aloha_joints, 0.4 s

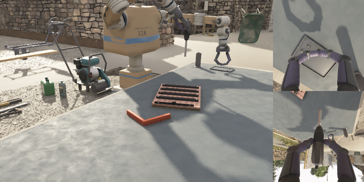R joints 117 43 -80 102 -71 19 12, 466 -146 1069, 33 55 -77, -87 50 -2, 22, tips 0 -20 146, 0 19 145. L joints 90 32 -89 55 -76 5 151, 540 303 797, 15 -19 -97, -79 -61 0, 0, tips 0 7 130, 0 -6 130. Torso joints 402. Base. Camera 1090 -1410 1196, -57 75 -33, 79 61 0
[1.577, 0.553, -1.551, 0.965, -1.323, 0.084, 2.639, 0.00, 0.000, 0.007, 0.130, 0.000, -0.006, 0.130, 2.050, 0.744, -1.390, 1.777, -1.235, 0.329, 0.201, 0.18, 0.000, -0.020, 0.146, 0.000, 0.019, 0.145, 0.402, 0.000, 0.000, 0.000]

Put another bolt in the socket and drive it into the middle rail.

[1.443, 0.697, -1.330, 1.422, -1.169, -0.054, 2.889, 0.00, 0.000, 0.004, 0.128, 0.000, 0.001, 0.126, 2.103, 0.572, -1.454, 1.441, -1.255, 0.389, 0.045, 0.06, 0.000, 0.013, 0.129, 0.000, -0.025, 0.116, 0.402, 0.000, 0.000, 0.000]
